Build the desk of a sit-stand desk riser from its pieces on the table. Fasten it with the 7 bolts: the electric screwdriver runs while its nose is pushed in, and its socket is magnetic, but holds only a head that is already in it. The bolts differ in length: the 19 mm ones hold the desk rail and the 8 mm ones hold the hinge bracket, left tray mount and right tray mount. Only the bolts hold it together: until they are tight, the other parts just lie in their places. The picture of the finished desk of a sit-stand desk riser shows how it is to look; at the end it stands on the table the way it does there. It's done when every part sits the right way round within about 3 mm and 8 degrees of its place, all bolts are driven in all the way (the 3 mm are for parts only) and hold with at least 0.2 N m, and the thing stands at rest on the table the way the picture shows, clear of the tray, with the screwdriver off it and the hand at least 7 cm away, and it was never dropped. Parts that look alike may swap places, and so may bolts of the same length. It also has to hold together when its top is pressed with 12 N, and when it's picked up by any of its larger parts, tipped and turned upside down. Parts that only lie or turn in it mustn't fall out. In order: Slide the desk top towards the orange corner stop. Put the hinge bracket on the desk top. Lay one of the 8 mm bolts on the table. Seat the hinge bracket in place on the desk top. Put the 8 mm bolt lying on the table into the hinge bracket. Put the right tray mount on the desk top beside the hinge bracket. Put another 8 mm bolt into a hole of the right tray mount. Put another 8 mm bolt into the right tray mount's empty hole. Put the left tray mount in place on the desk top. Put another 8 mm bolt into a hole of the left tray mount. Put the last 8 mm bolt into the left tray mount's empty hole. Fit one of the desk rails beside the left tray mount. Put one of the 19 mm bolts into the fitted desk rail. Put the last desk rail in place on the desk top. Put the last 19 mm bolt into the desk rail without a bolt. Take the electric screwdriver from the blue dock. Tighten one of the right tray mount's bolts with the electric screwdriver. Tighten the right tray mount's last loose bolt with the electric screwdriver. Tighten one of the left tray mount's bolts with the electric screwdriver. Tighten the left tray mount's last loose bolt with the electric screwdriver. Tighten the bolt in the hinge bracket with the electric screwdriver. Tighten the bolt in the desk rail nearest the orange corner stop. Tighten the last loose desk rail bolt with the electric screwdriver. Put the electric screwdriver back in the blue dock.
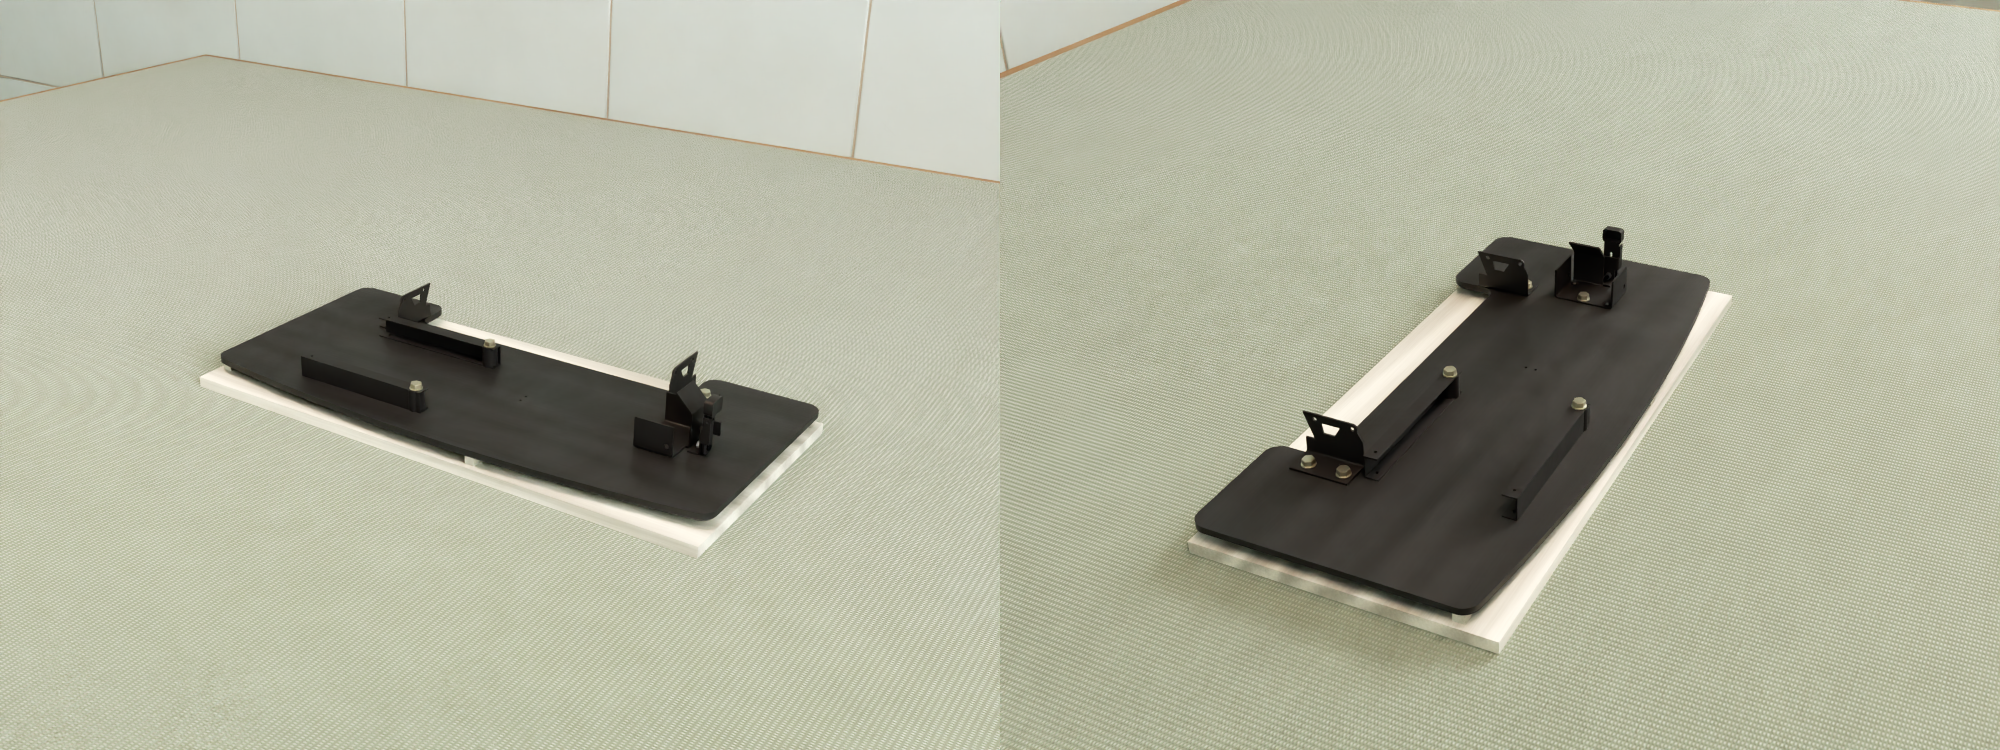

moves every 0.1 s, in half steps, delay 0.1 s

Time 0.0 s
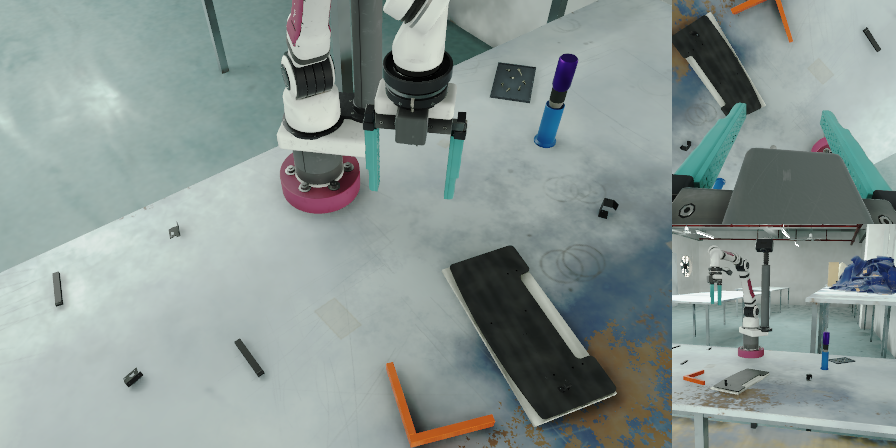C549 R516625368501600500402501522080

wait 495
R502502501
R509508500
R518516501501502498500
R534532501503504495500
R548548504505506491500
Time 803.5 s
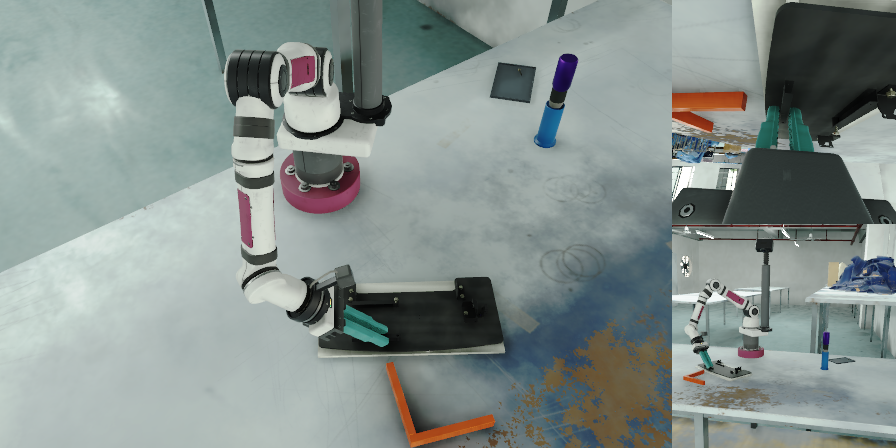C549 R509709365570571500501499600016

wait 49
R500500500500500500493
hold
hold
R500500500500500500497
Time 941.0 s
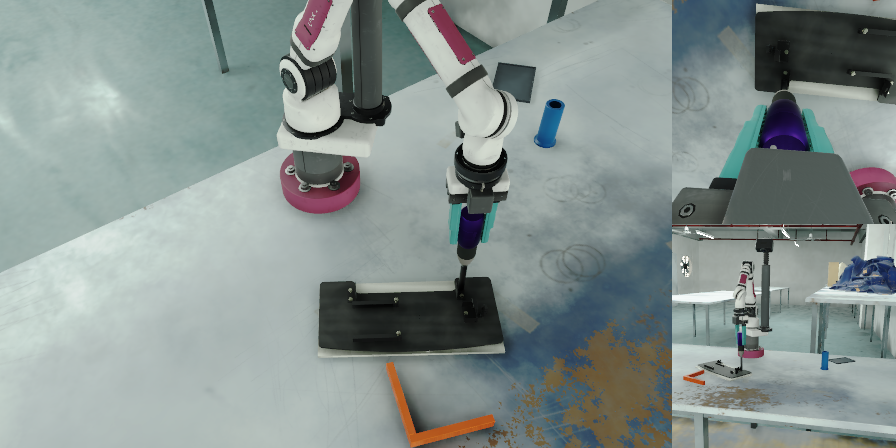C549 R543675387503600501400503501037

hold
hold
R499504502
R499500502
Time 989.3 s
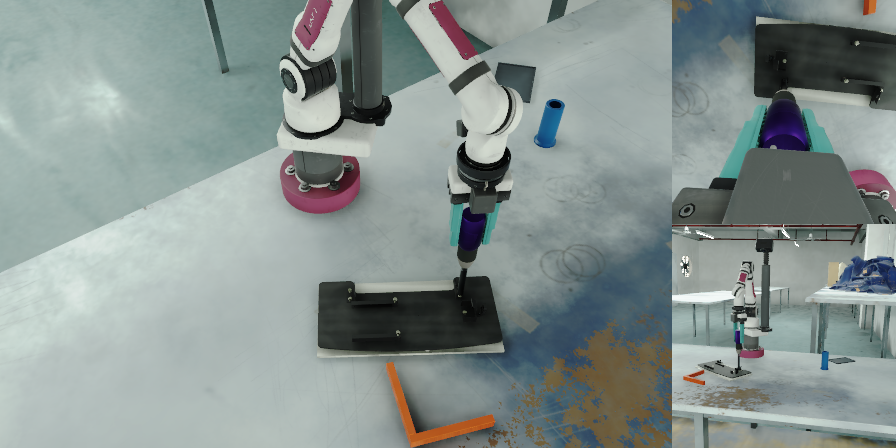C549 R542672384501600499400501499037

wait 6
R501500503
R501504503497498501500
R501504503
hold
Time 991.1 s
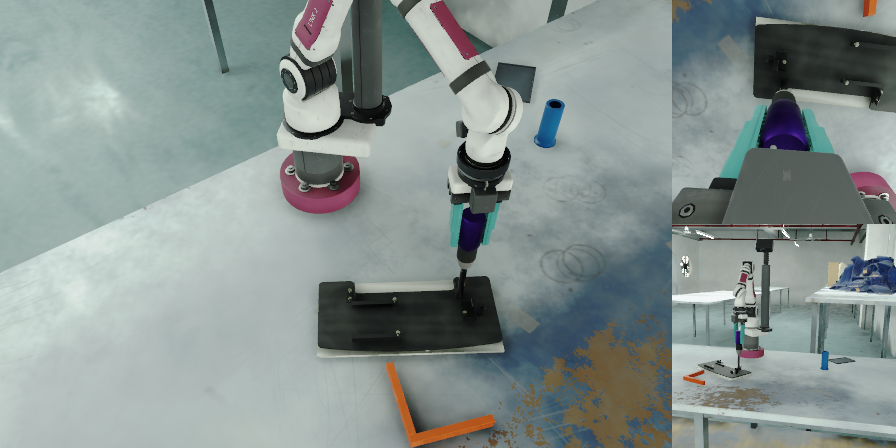C549 R542673384501600498400501498037

R499500502
hold
R500500500
hold
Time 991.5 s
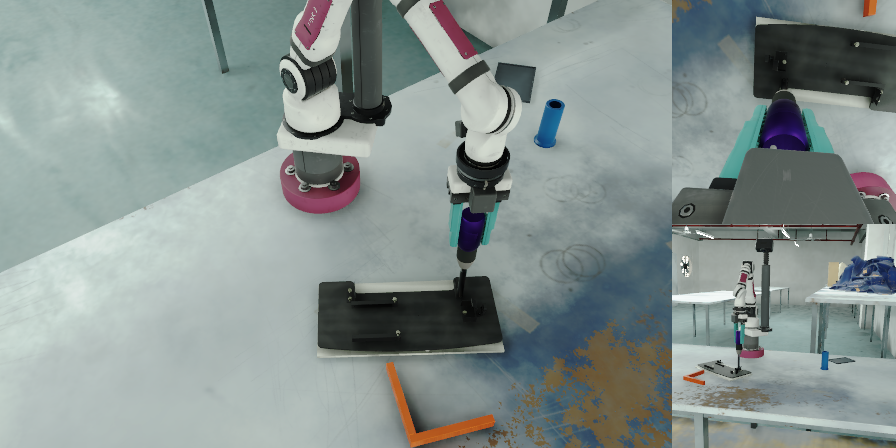C549 R542673384501600497400501498037

R502500501
hold
R504500500
hold
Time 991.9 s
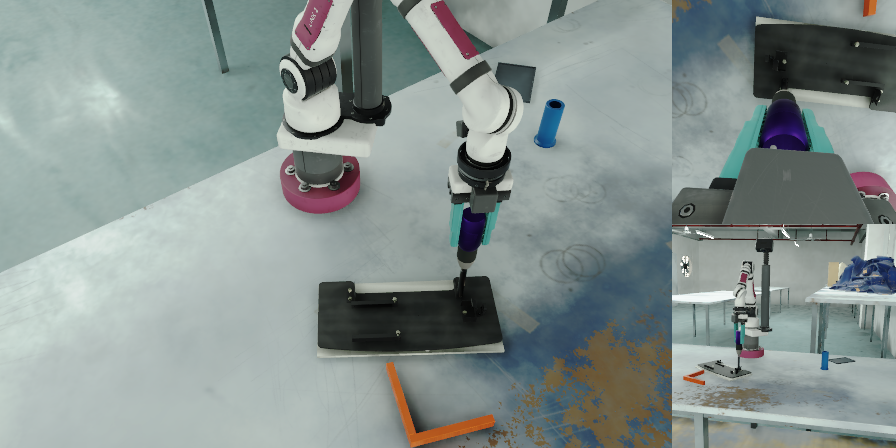C549 R543673384500600498400500498037

hold
R503500499
R503498499
hold
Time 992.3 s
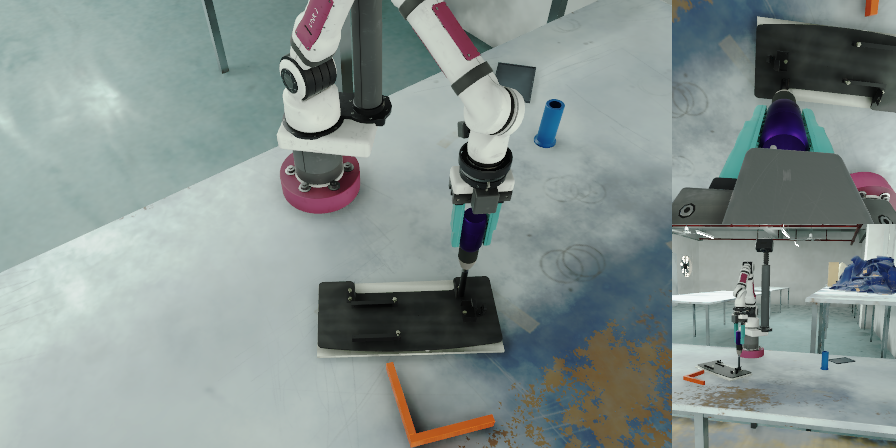C549 R543673384500600498400500498037

hold
hold
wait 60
R500498500
R497496501500500500500
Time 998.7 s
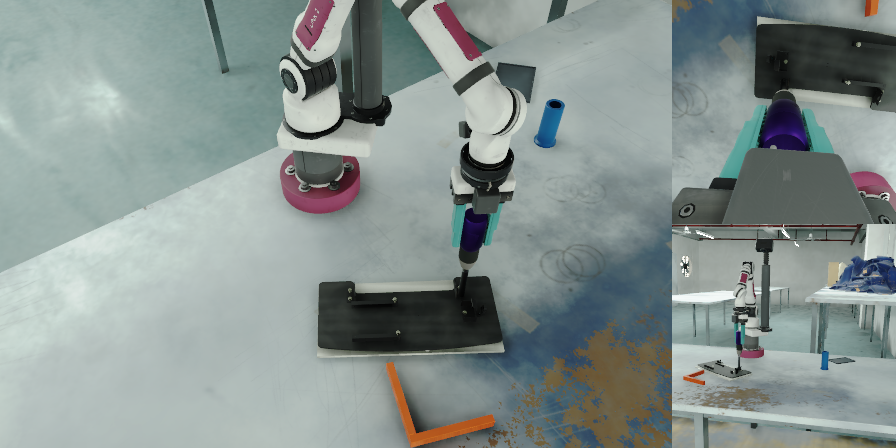C549 R543673384500600498400500498037

R496494503
hold
hold
hold
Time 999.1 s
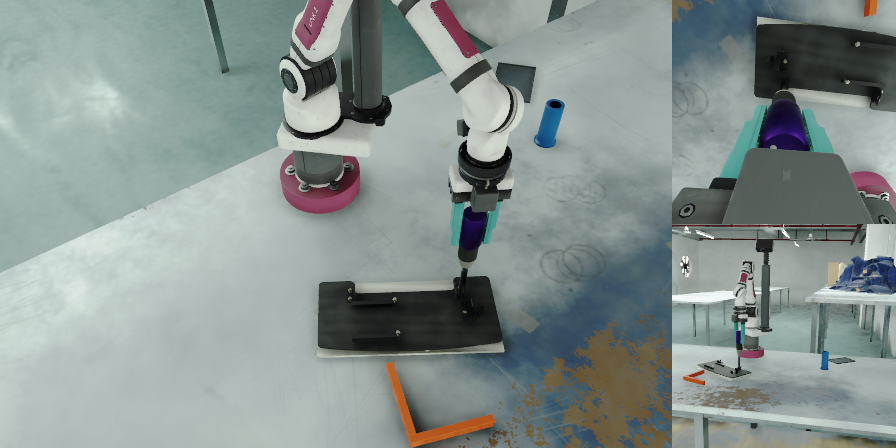C549 R543672385501600498400501498037

hold
hold
hold
hold
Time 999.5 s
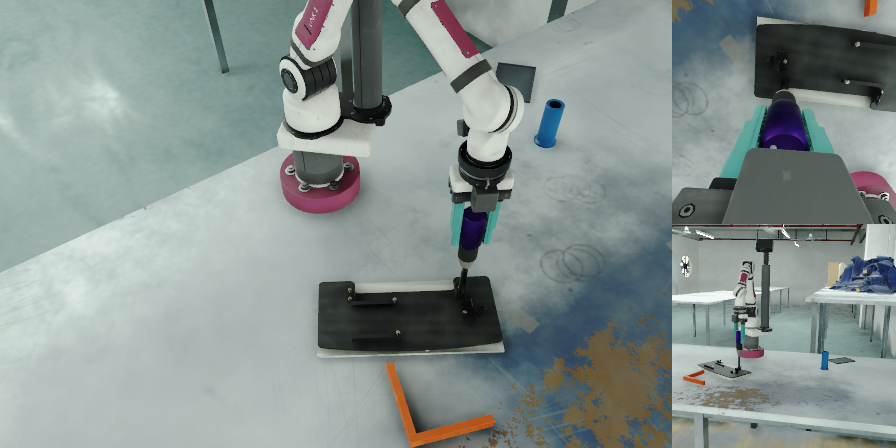C549 R543672385501600498400501498037

hold
hold
hold
hold
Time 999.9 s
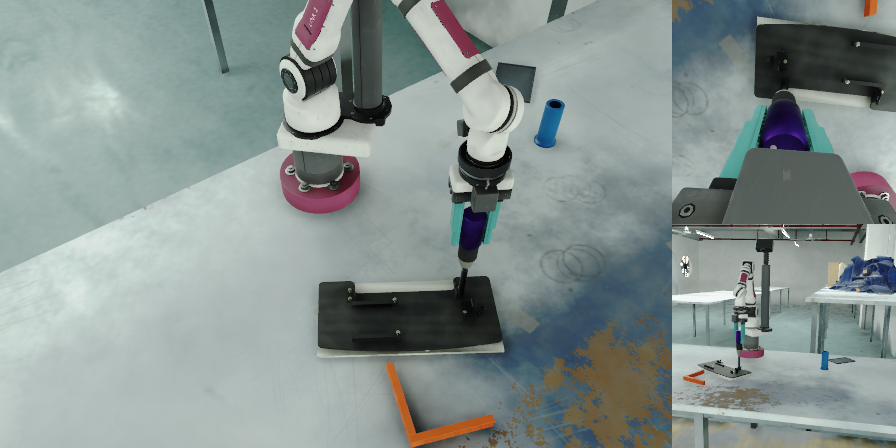C549 R543672385501600498400501498037

R500484496503502502500
R504458489506504501500
R506454485
R505472491
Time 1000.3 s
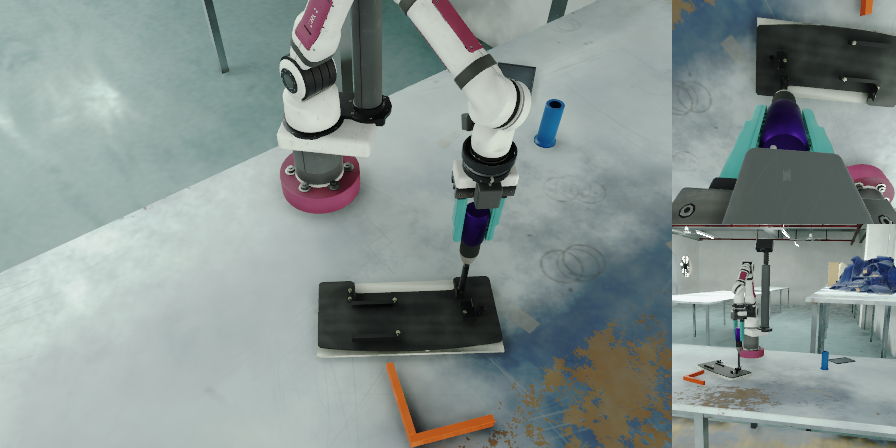C549 R543666383500600501400500500037

R502492497500500500500
hold
hold
hold
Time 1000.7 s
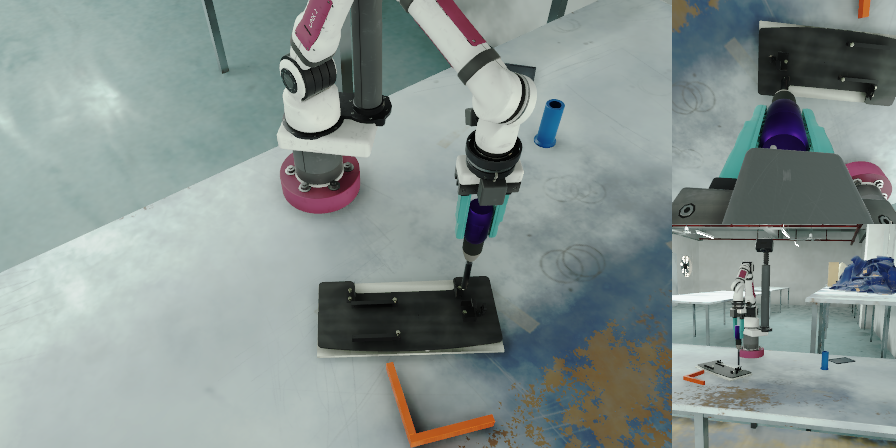C549 R544665382500600501400500500037

hold
hold
hold
hold
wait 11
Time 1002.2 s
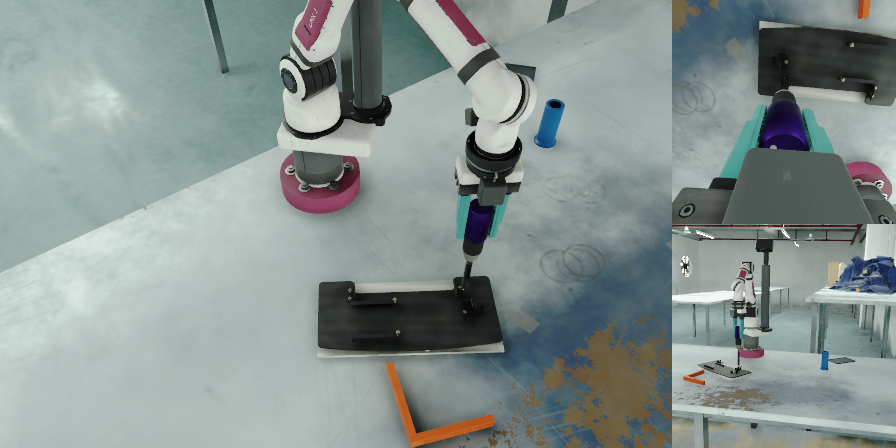C549 R544665382500600501400500500037

hold
hold
hold
hold
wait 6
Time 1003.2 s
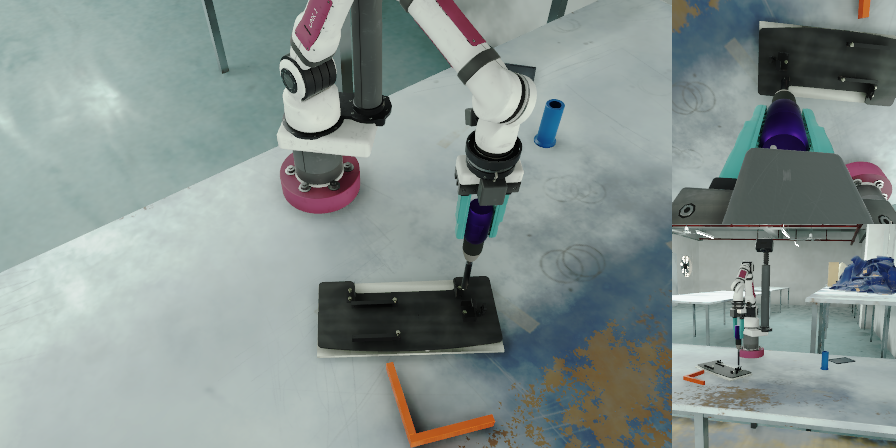C549 R544665382500600501400500500037

hold
hold
hold
hold
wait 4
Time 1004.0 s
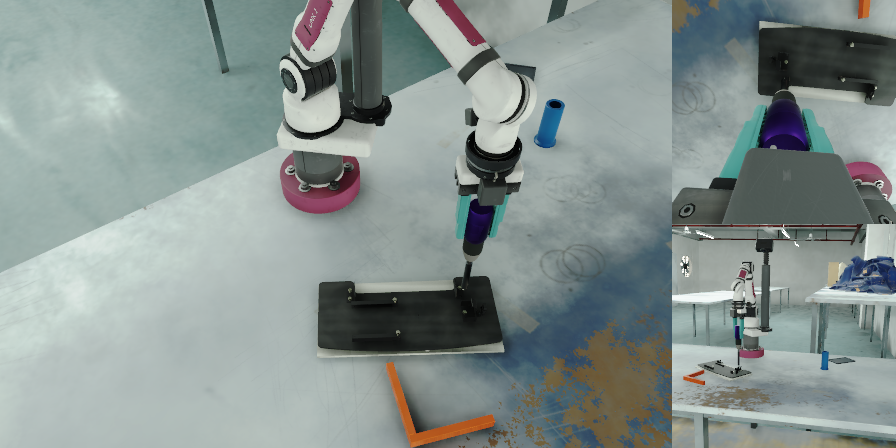C549 R544665382500600501400500500037

hold
hold
hold
hold
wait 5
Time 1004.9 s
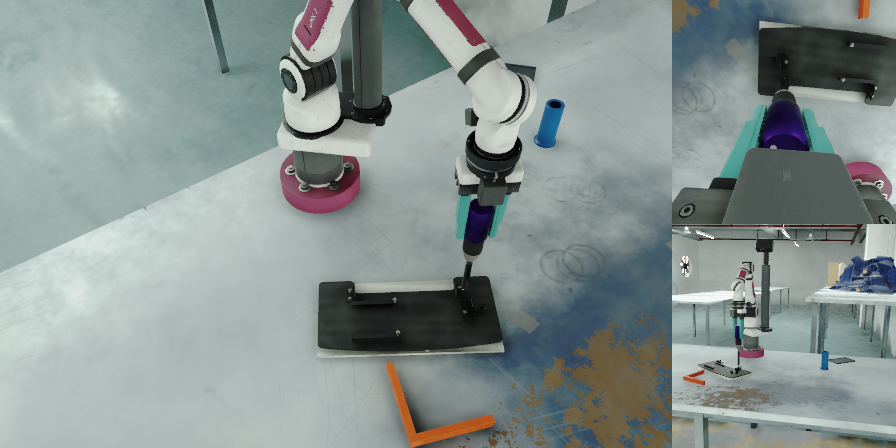C549 R544665382500600501400500500037

hold
hold
hold
hold
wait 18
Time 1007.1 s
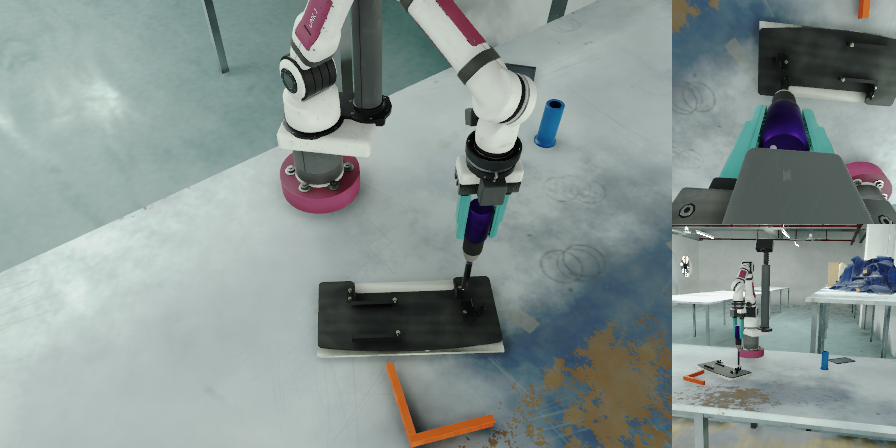C549 R544665382500600501400500500037

hold
hold
hold
hold
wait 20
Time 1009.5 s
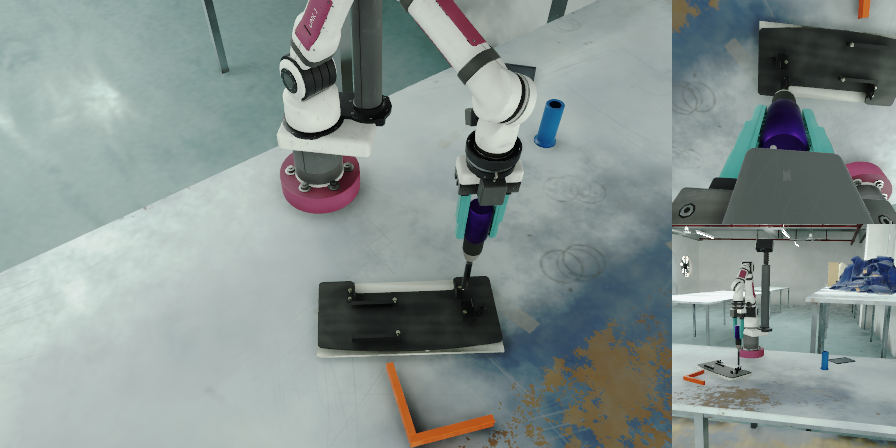C549 R544665382500600501400500500037

hold
hold
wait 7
R500500500
R499510502
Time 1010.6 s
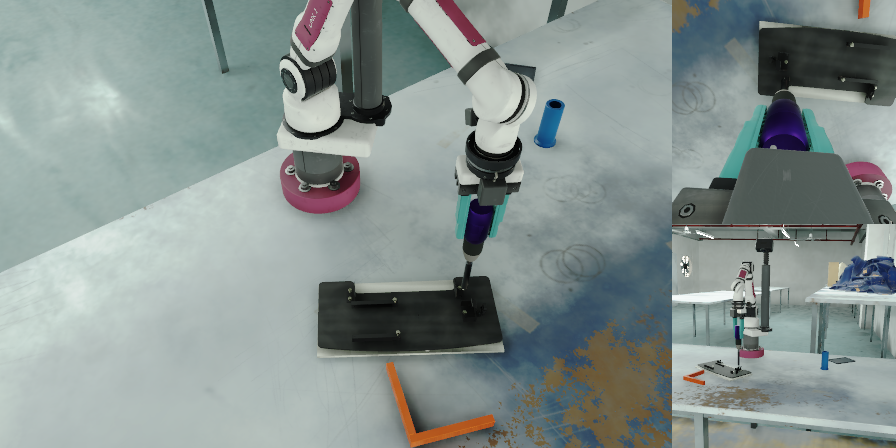C549 R544665382500600501400500500037

R495528504499500497500
R494536506
R495522504
hold
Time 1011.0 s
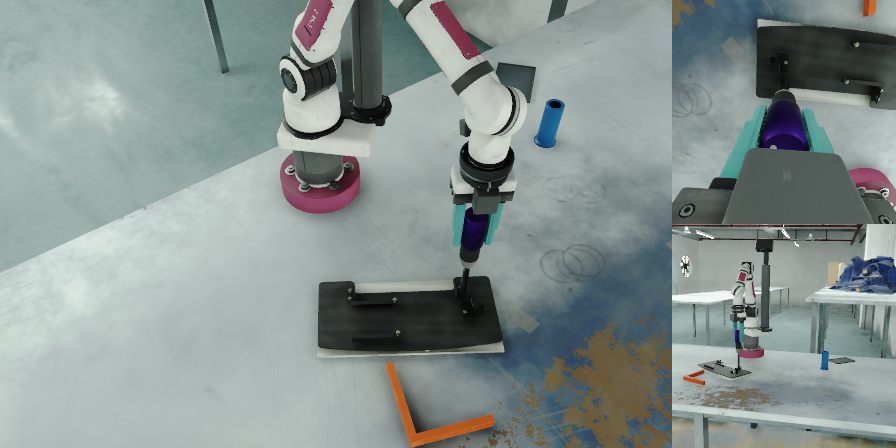C549 R543671383501600500400501500037

hold
hold
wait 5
R502498501501500503500
R504498500500500504500
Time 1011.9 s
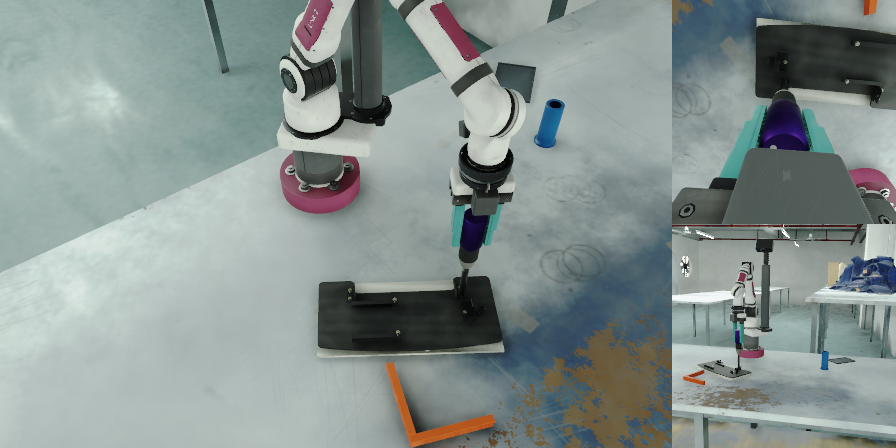C549 R543671383501600501400501500037

R504498500
hold
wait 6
R500500500
R500502500
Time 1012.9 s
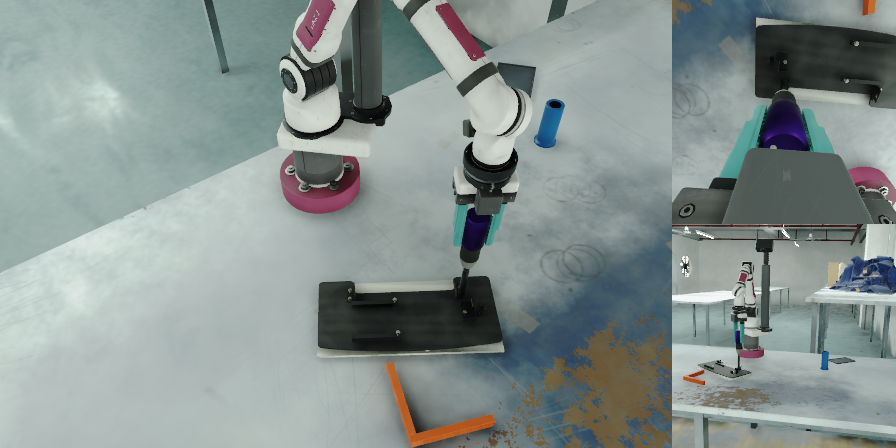C549 R543671383499600500400499500037

R500504500
hold
hold
hold
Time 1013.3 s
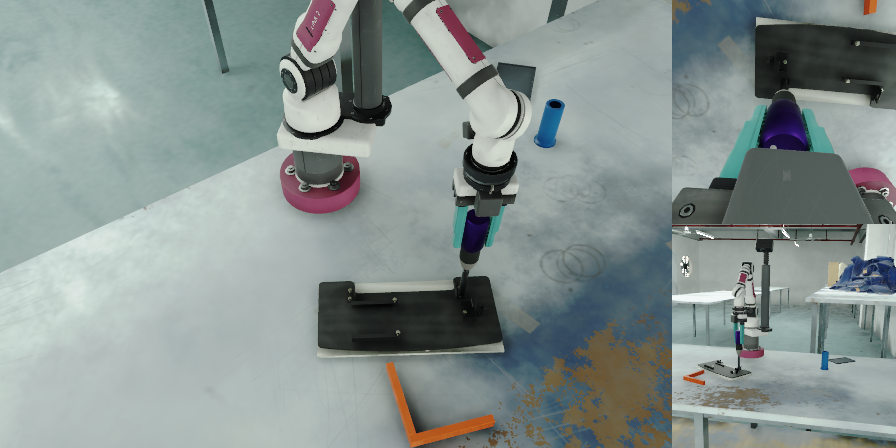C549 R543672383499600500400499500037

hold
hold
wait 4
R499498497503500499500
hold
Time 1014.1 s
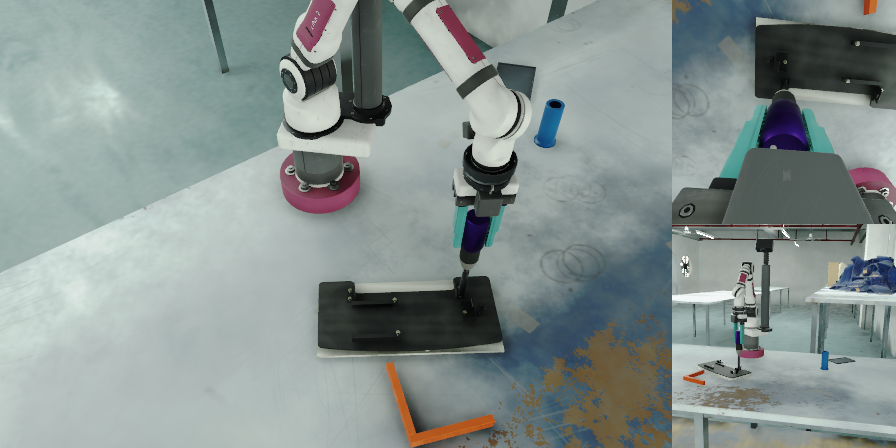C549 R543672383499600501400499500037

hold
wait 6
R500500500
R500502500
R500502500
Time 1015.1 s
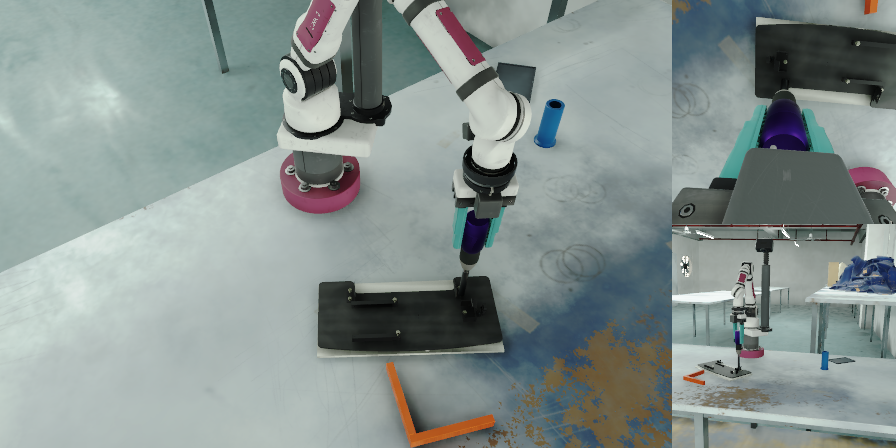C549 R543672383500600502400500500037

hold
R500500500
hold
hold
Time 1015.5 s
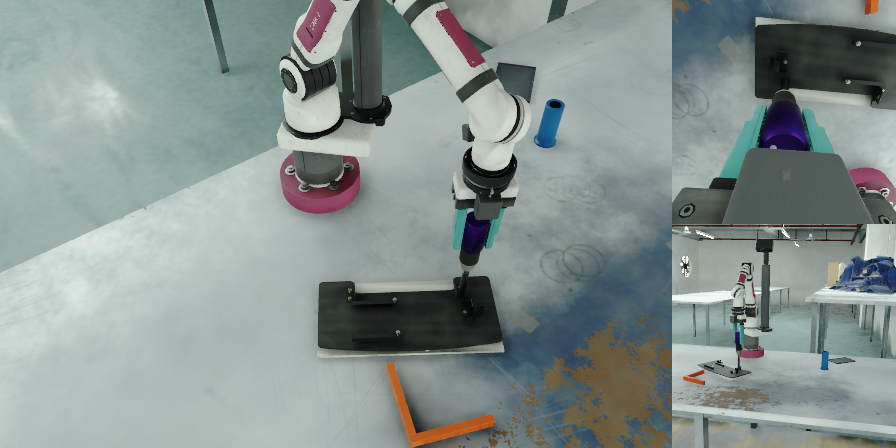C549 R543673383500600502400500500037

hold
hold
hold
hold
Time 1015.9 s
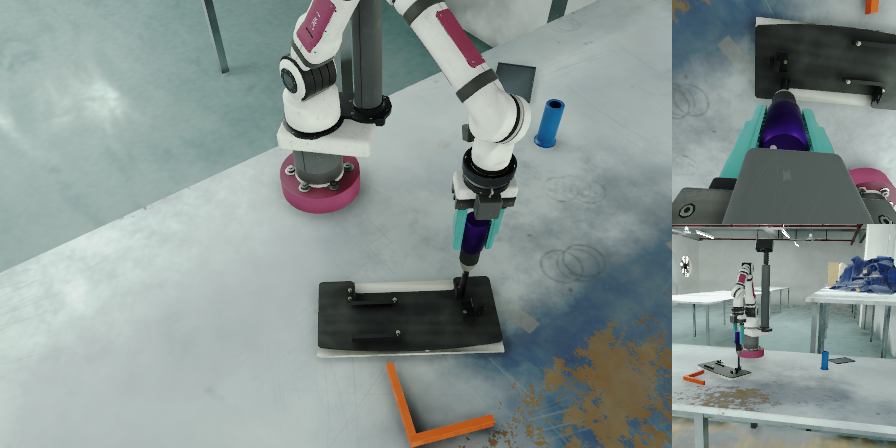C549 R543673383500600502400500500037

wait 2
R500500500
R500502500
R500504500
R500506500
R500508500
hold
R500506500
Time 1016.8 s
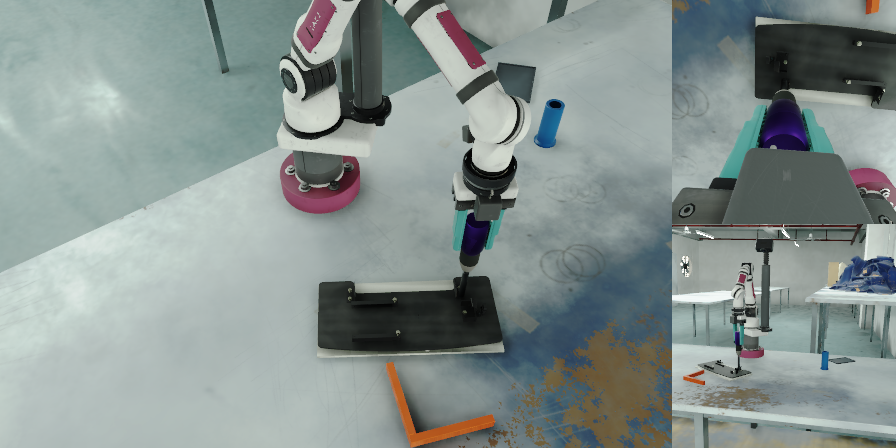C549 R543673383500600502400500500037

R500506500
hold
hold
hold
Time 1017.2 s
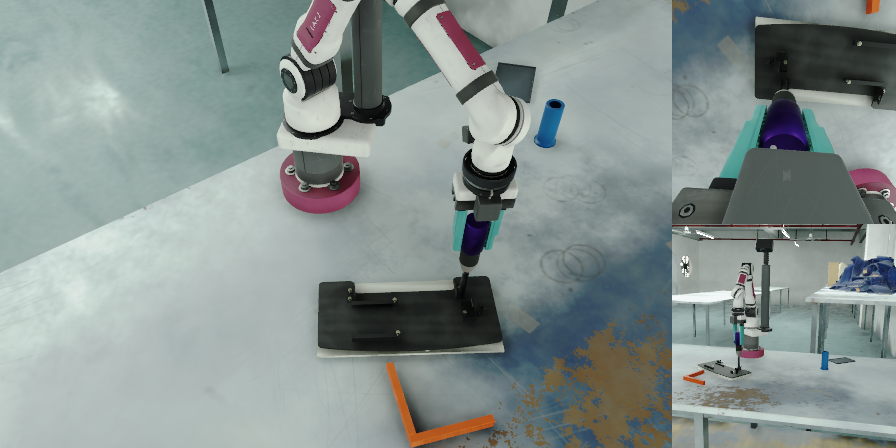C549 R543673383500600502400500500036

hold
R499506502
R499506502
R497504501
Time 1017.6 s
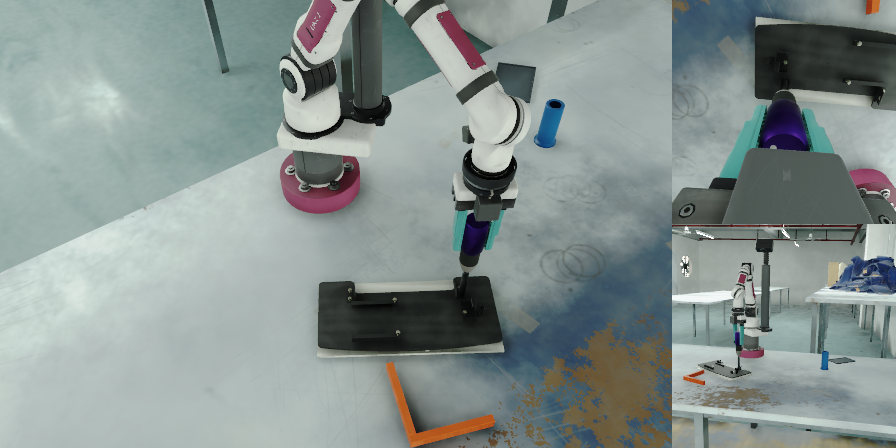C549 R543674383500600501400500500036

hold
hold
R498506499
hold
